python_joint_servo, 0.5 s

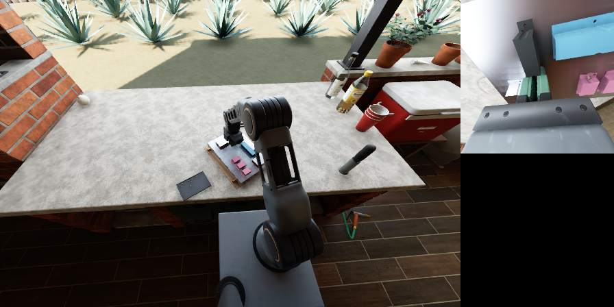R joints -13 45 90 -3 45 73, 560 108 61, 2 -3 -100, -85 -53 0, 6. Torso joints 458. Base. Head -4 54. Camera 13 161 716, 59 -4 -81, -7 -100 0
arm.servo_j([-0.226, 0.778, 1.573, -0.045, 0.780, 1.271])
arm.gripper.move(0.006)
torso.move(0.458)
base.move(0.000, 0.000, 0.000)
head.move(-0.069, 0.943)

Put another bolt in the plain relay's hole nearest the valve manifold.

arm.servo_j([-0.226, 0.789, 1.571, -0.045, 0.771, 1.272])
arm.gripper.move(0.000)
head.move(-0.071, 0.943)
